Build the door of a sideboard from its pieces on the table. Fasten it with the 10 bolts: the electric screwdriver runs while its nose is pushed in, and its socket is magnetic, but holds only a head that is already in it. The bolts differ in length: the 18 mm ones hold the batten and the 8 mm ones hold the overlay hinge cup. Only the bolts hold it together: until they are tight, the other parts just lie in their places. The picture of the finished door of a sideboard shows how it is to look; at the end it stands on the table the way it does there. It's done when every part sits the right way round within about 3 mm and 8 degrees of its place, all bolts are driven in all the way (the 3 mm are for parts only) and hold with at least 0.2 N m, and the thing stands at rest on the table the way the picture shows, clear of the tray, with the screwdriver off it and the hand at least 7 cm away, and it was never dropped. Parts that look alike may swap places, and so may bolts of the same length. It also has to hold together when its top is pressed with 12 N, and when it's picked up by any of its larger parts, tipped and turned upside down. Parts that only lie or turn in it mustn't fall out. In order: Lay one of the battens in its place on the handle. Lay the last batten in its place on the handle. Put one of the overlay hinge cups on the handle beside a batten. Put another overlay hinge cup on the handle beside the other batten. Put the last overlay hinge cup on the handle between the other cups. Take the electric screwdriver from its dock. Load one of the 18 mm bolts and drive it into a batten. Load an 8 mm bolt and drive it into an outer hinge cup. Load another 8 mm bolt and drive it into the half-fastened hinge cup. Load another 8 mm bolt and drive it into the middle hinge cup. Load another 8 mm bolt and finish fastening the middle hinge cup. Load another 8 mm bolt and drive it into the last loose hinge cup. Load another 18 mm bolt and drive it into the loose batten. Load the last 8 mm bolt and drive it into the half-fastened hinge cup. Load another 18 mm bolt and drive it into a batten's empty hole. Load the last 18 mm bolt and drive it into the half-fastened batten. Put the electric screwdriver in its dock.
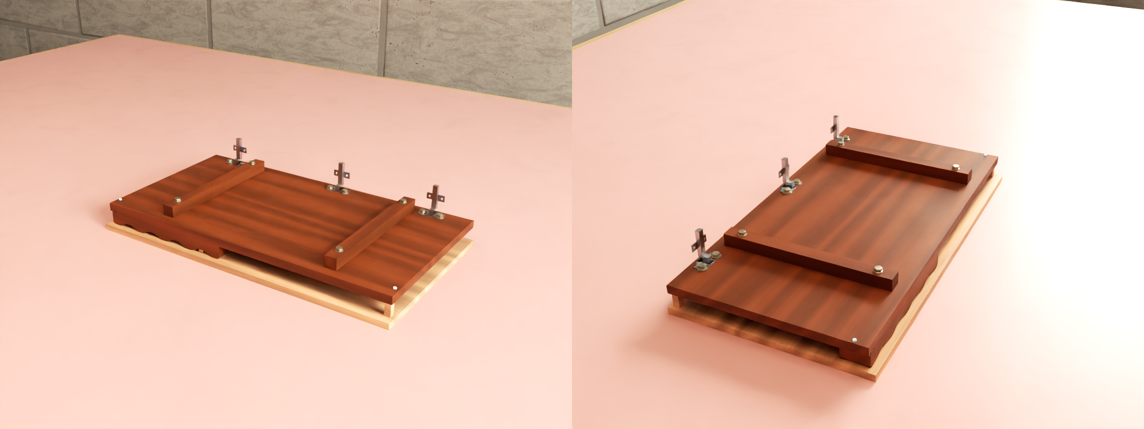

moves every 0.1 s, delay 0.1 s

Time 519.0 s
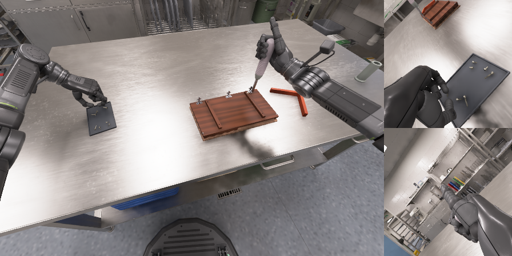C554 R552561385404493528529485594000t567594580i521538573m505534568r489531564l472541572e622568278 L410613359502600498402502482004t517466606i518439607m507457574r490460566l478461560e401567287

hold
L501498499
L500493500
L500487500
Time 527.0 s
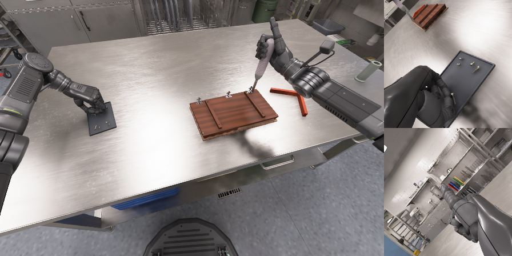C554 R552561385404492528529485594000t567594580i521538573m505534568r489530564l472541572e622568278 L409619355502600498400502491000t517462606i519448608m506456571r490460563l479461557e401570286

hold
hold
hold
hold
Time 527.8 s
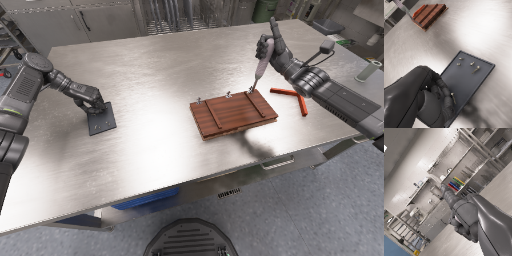C554 R552561385404493528529485594000t567594580i521538573m505534568r489530564l472541572e622568278 L409619355502600498400502491000t517461606i519448608m506456571r490460563l479461557e400570285

L501492500
L501494500
hold
Li500502499
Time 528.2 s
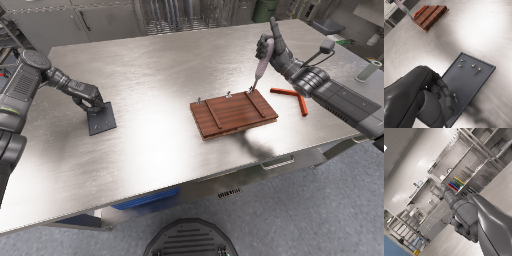C554 R552561385404493528529485594000t567594580i521538573m505534568r489530564l472541572e622567278 L409617355502600498400502491000t517461606i519448608m506456571r491460563l479461557e400570285

hold
hold
hold
hold
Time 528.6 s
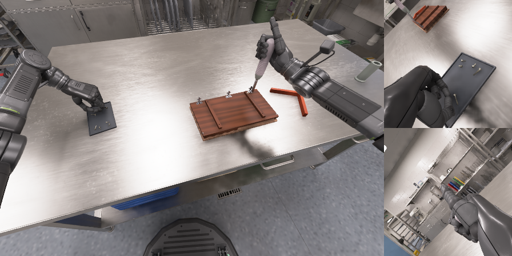C554 R552561385404493528529485594000t567594580i521538573m505534568r489530564l472541572e622567278 L409617355502600498400502491000t517462606i519448608m506456571r490460563l479461557e400569285

hold
hold
hold
hold
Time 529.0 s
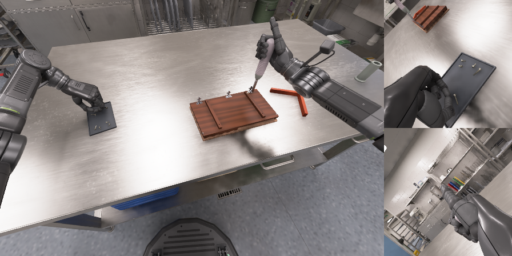C554 R552561385404493528529485594000t567594580i521538573m505534568r489530564l472541572e622568278 L409617355502600498400502491000t517462606i519448608m506456571r490460563l479461557e400569285

hold
hold
L500498499
R502503500 L501495498501501500500
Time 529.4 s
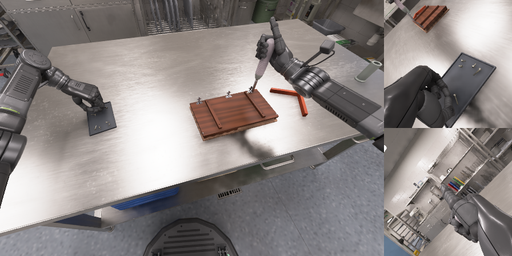C554 R552561385404493528529485594000t567594580i521538573m505534568r489530564l472541572e622568278 L409617355502600498400502491000t517462606i519448608m506456571r490460563l479461557e400569285

R503499498500500502500 L501492497502502499500
R505498489505500503500 L503492494504505499500
R507499477512500504500 L505495492506508498500
R508502468517500505500 L508498488508511497500
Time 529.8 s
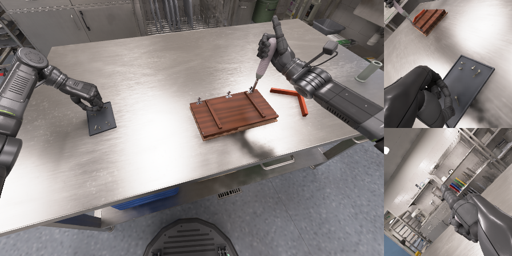C554 R553560382405490528529482594000t567594580i521538572m505534568r489530564l472541573e623568276 L410615354503600501400503496000t517462606i519449608m506456571r490460563l479461557e398570283

R508503466519500505500 L510499487510514496500
R508506467519500505500 L511499486511516496500
R508508468518500505500 L511499486512517496500
R506506477513500504500 L511499485511516496500
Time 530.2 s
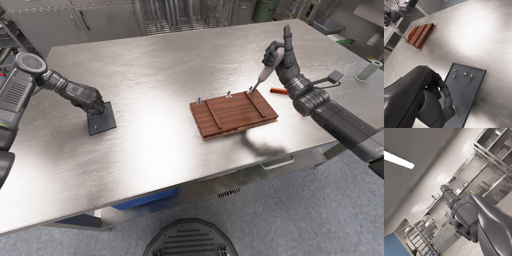C554 R556560369406478524531461587000t567594580i521538572m505534568r489530564l472541573e624579268 L413614349509599514401506516000t517462606i519449608m506456571r490460563l479461557e394575277

R502501488 L511499484511516495500
R500494496 L512499484511517494500
R499487499500499500500 L512500484511517494500
R498477502498499499500m500503493 L512500482510517494500
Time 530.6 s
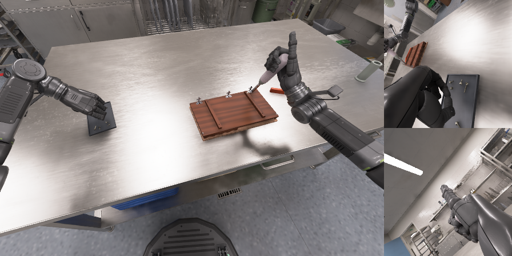C554 R558561365406473522533456583000t567594580i521538572m505534568r489530564l472541572e624583265 L418614343519595526408508539000t517462606i519449608m506456571r490460563l479461557e390579271

R496470507495499498500 L512499481510517494500
R486468507493497499500 L512499481510517494500e494505488
R473470504492494500500 L513499481510517493500
R460480493494491502500 L514499481509516492500
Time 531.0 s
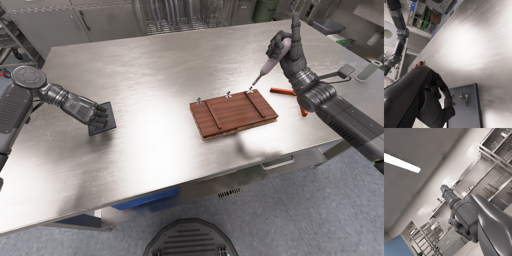C554 R554550368405475521529461587000t567594580i521538572m505534567r489530564l472541572e625578267 L423614336533588533420508560000t517462606i519449608m506456571r490460563l479461557e387583266

R452489483497489503500 L514499480509516491500
R448498476499488504500 L514499479509516491500
R448499475500487504500 L515499479509516491500
R449499475499486504500 L515498479509516490500
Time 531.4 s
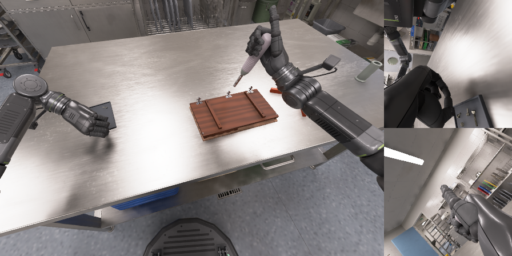C554 R536546361405471508518467593000t567594580i521538572m505534567r489530564l472541572e621579272 L429614328550579534436507577000t517462606i519449608m506456571r491460563l479461557e386586261

R450498476499486504500 L514499479509516490500
R449499476500486504500 L513499479508514490500
R448499476500487503500 L512499481506512491500
R447499476500487503500 L511498482505511492500
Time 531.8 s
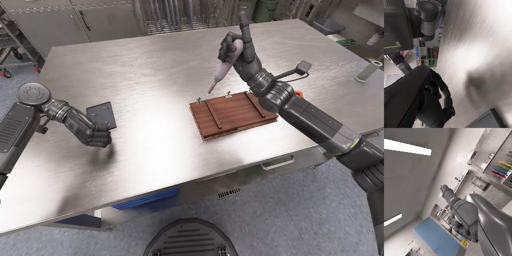C554 R516546351407465490502468595000t567594580i521538572m505533567r489530563l472541572e614583278 L435613320567568531454505588000t517462606i519449608m506456571r491460563l479461557e386589257

R447498477499487503500 L510498484505509493500
R448498477500486503500 L509498487504507494500
R447498476500486503500 L507499490503506495500
R447498474500486502500 L506498493502505496500
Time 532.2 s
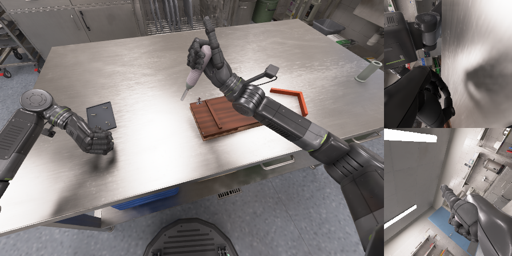C554 R496546342412460474486469594000t567594580i521538572m505533567r489530563l472541572e603587286 L439613315576559527465503593000t517462606i519449608m506456571r491460563l479461557e386591254

R448498474500486502500 L504498494501503497500
R450497475500486502500
R452499478500487502500 L501499498
R455499479500488502500
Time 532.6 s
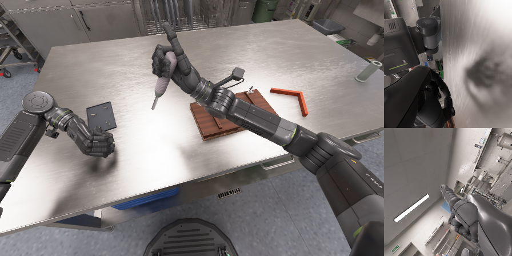C554 R475546332420457458469469590000t567594580i521538572m505533567r489530563l472541572e589588294 L440612313579556525468503595000t517462606i519449608m506456571r491460563l479461557e387592253

R459501482501489501500
R468506485501492501500
R478513488501494500500
R488519491500497500500
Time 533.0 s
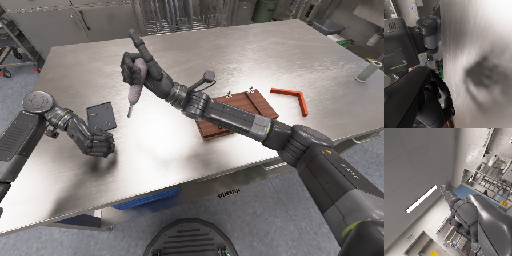C554 R460549324428455447458468585000t567594580i521538572m505533567r489530563l472541572e574587300 L440612313579556525468503595000t517462606i519449608m506456571r491460563l479461557e387592253

R496518496m500503493
R500514498
R501509499501500500500
R501504498r500503494
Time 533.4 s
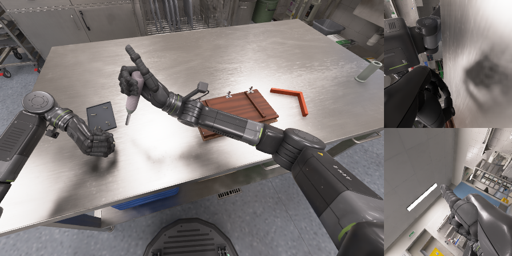C554 R458555323429455446457468584000t567594580i521538572m505533567r489530563l472541572e573590299 L440612313579556525468503595000t517462606i519449608m506456571r490460563l479461557e387592253

R501501499
hold
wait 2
Lt500498499i501503498r499499499l500500499
Lm500500499r499499498
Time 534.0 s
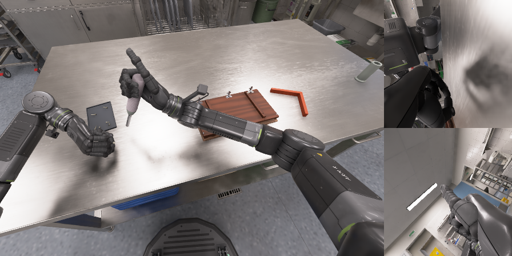C554 R458556323429455446457468584000t567594580i521538572m505533567r489530563l472541572e572590299 L440612313579556525468503595000t517462606i519449608m506456571r490460563l479461557e387592253

Lm500500498l500499498
Lm500500497r500500498
hold
Ll500500499
Lr500499499
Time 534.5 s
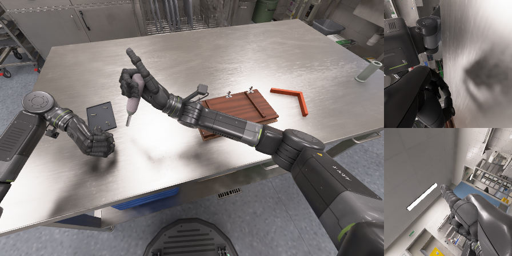C554 R458556323429455446457468584000t567594580i521538572m505533567r489530563l472541572e572590299 L440612313579556525468503595000t517461606i520449608m507456568r490459560l478460555e387592253

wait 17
R501497496501499501500
R501497490502498501500
R502496482504496502500
R503496474505494503500
R502497470506493504500
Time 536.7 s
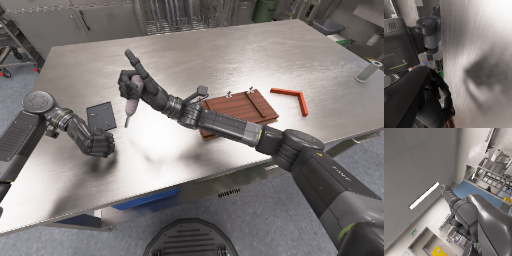C554 R459555320431455443455465582000t567594580i521538572m505533567r489530563l472541572e573590298 L440612313579556525468503595000t517461606i520449608m507456568r490458560l478460555e387592253

R501500470506493504500
R499501474505494503500
R498502478504495502500
R498503483503496502500
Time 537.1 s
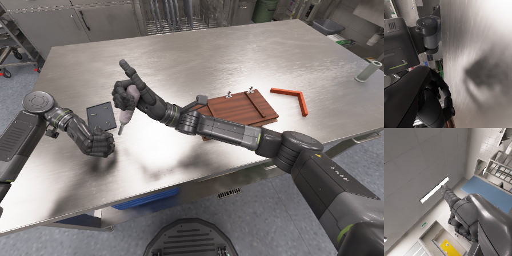C554 R459556309438456435450458576000t567594580i521538572m505533567r489530563l472541572e572591298 L440612313579556525468503595000t517461606i520449608m507456568r490458560l478460555e387592253

R499502489
R500501494502499501500
hold
R501499498
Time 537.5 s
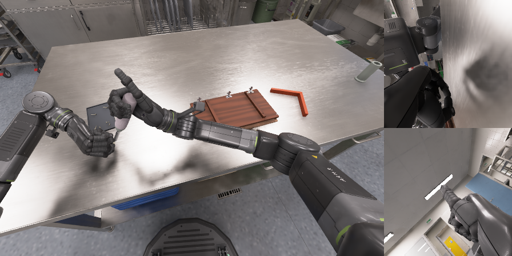C554 R458557305441457432448455573000t567594580i521538572m505533567r489530563l472541572e571592298 L440612313579556525468503595000t517461606i520449608m507456568r490458560l478460555e387592253

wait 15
R500500497
R499502495
R498503494
R499503496
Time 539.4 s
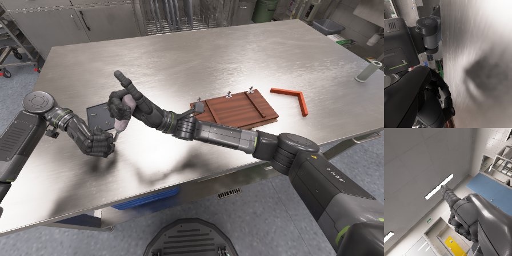C554 R458558304441457431448455573000t567594580i521538572m505533567r489530563l472541572e571592297 L440612313579556525468503595000t517461606i520449608m507456568r490458560l478460555e387592253

R499502498
R499501499
R499500499
hold
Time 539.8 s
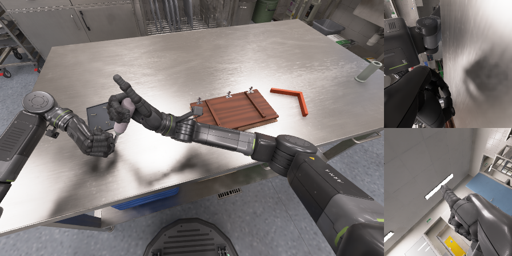C554 R457560303441457431448455573000t567594580i521538572m505533567r489530563l472541572e570593297 L440612313579556525468503595000t517461606i520449608m507456568r490458560l478460555e387592253

L501498499
hold
R500498500
hold
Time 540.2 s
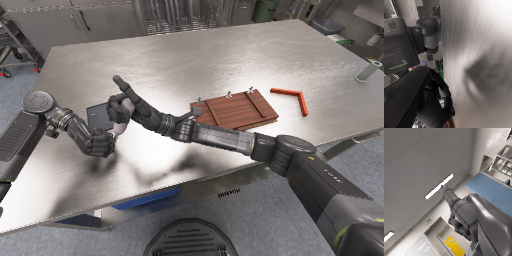C554 R457560303441457431448455573000t567594580i521538572m505533567r489530563l472541572e570593297 L440612313579556525468503595000t517461606i520449608m507456568r490458560l478460555e387592253

R500498500 Lt501498500
Rl500500497
R499498501500499500500
R498497502500499499500
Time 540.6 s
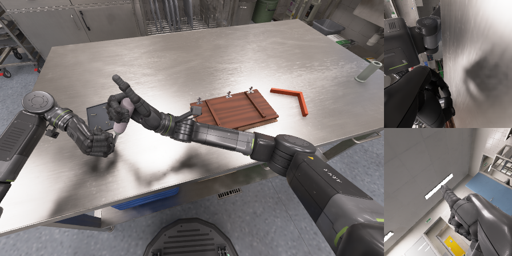C554 R457560304441457431448455573000t567594580i521538572m505533567r489530563l472541572e569593297 L440612313579556525468503595000t518462606i520449608m507456568r490458560l478460555e387592253

R497496503499499498500
R497496504498499498500m500503493l500500497 Li500503497
R497496505498498498500
R496496505498498497500
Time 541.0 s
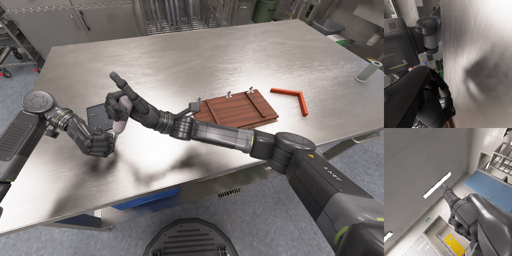C554 R455559305441457432446459573000t567594580i521538572m505533567r489530563l472540572e569592298 L440612313579556525468503595000t518462607i520449608m507456568r490458560l478460555e387592253

R496497504498498497500
R498497503
Lt499498499
R501497500500500500500
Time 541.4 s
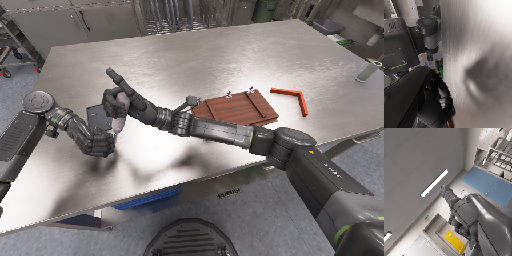C554 R454559307441457431442463573000t567594580i521538572m505533567r489530563l472540572e568589300 L440612313579556525468503595000t519461607i519448608m507456568r490458560l478460555e387592253

R501496499
R502495499
R503494499
R504492500r500503494
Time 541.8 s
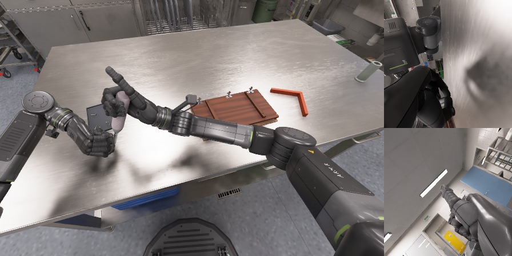C554 R454558307441456432442464573000t567594580i521538572m505533567r489530563l472540572e568589300 L440612313579556525468503595000t518461606i519448608m507456568r490458560l478460555e387592253

R506490501
R508490504 Lt501498499i501503499
R510491509 L501500499i500502500
R511493514
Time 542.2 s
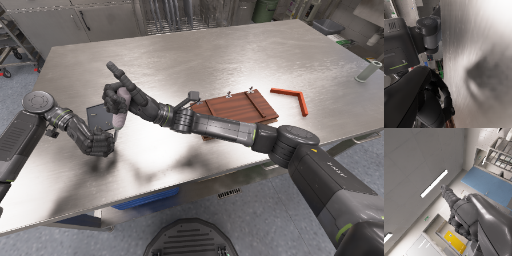C554 R455555308441456432442464573000t567594580i521538572m505533567r489530563l472540572e570587301 L440612313579556525468503595000t517461606i519450607m507457568r490458560l478460555e387592253

R513498517502501501500 Lt500498499i500502499
R515504517503502503500 Lt500497499
R516507516504502504500
R514507513505502505500 L501498499
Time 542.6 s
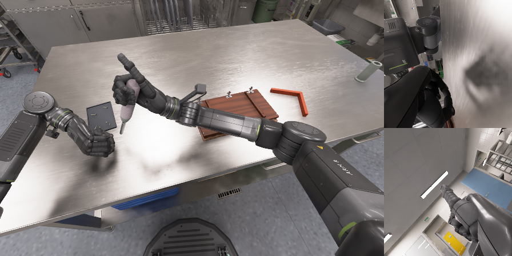C554 R460555315441457432444462573000t567594580i521538572m505533567r489530563l472540572e572585302 L440613313579556525468503595000t518461606i519450607m507457568r490458560l478460555e387593253

R511505509
R507503505503501503500
R505501503
hold
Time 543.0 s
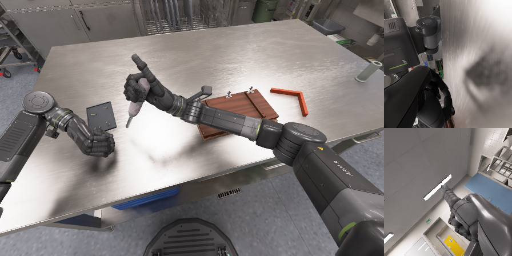C554 R464558319442457431447456572000t567594580i521538572m505533567r489530563l472540572e572586301 L440612313579556525468503595000t517460606i519450607m507457568r490458560l478460555e387592253

hold
hold
hold
Re498508496
hold
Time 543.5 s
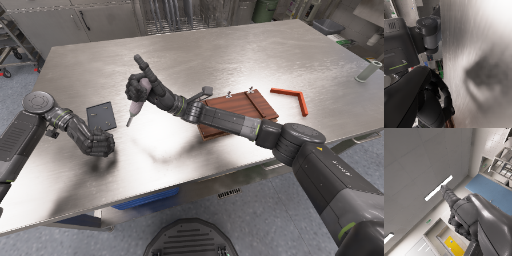C554 R465558320442457431448455572000t567594580i521538572m505533567r489530563l472540572e572586301 L440612313579556525468503595000t517460606i519450607m507457568r490458560l478460555e387592253

hold
hold
hold
hold
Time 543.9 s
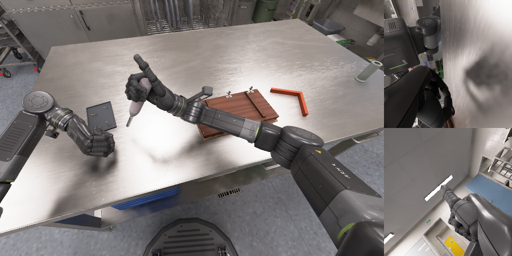C554 R464558320442457431448455572000t567594580i521538572m505533567r489530563l472540572e571588300 L440612313579556525468503595000t517460606i519450607m507457568r490458560l478460555e387592253

hold
hold
hold
hold
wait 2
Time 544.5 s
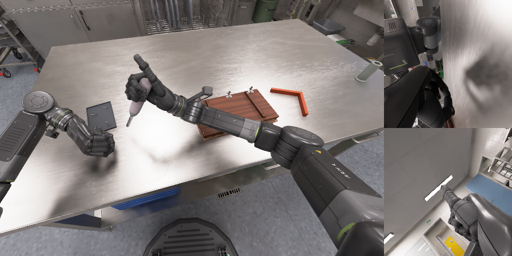C554 R464558320442457431448455572000t567594580i521538572m505533567r489530563l472540572e571588300 L440612313579556525468503595000t517460606i519450607m507457568r490458560l478460555e387592253

hold
hold
hold
hold
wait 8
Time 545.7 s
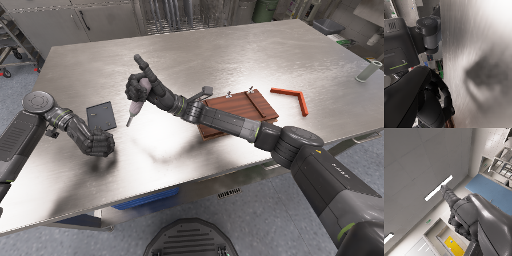C554 R465558320442457431448455572000t567594580i521538572m505533567r489530563l472540572e571588300 L440612313579556525468503595000t517460606i519450607m507457568r490458560l478460555e387592253

hold
hold
hold
hold
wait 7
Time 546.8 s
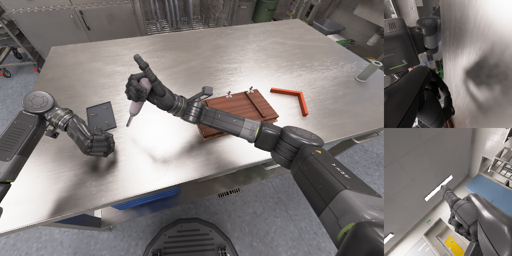C554 R464558320442457431448455572000t567594580i521538572m505533567r489530563l472540572e571588300 L440612313579556525468503595000t517460606i519450607m507457568r490458560l478460555e387592253

hold
hold
hold
hold
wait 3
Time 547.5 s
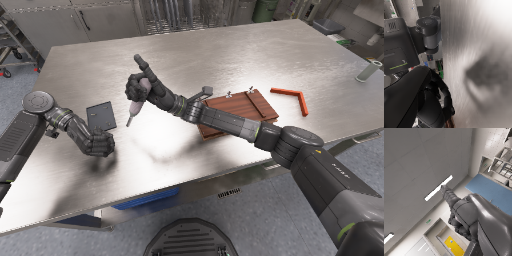C554 R465558320442457431448455572000t567594580i521538572m505533567r489530563l472540572e571588300 L440612313579556525468503595000t517460606i519450607m507457568r490458560l478460555e387592253

hold
R501495498 L500498500500500501500t500498499i500501499l501500500
R501489498 L500496502498499502500t500501500i499497500m500500502r500500502l501500501
R505481501501502499500 L499493505496497504500t500506500i499491500m500500505l500500502
R512476507500504498500 L499489507494494506500t500507501i498490501
R521472514499508496500 L498487509492492508500i499492501m500500505r500500502l500500502
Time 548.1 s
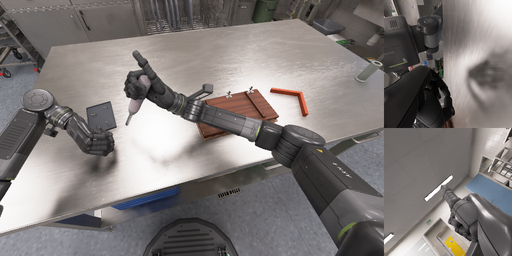C554 R465555320441457431448455573000t567594580i521538572m505533567r489530563l472540572e572587300 L440611314577559525466505594000t517462606i519447607m507457570r490458561l479460555e387592254

R531471521498513494500 L497485511490491509500t500503500m500500502r500500502e497485513
R540471527497516493500m500503493 L495485514489489511500m500500502r500500502l500500502e495478515
R544474531496518492500 L494485515488488512500r500500502
R545478531496518492500 L495488514488487511500
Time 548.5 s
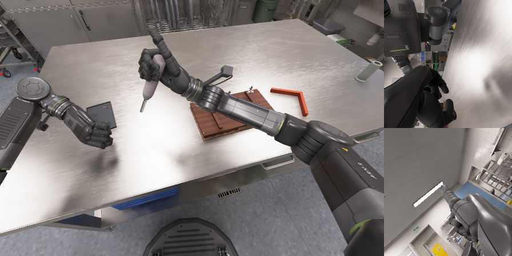C554 R475545328428460443457461581000t567594580i521538572m505533567r489530563l472540572e586582299 L438607319566571525454511588005t517467606i518439608m507457574r490458564l478460558e386586259

R544481531496519492500 L496490514488487511500r500501501l501501501
R544485531496518492500i501501494 L495491514488487511500r500501501
R543488531496518492500 L495491514489486511500e502486514
R542492530495518492500 L495493513489486511500
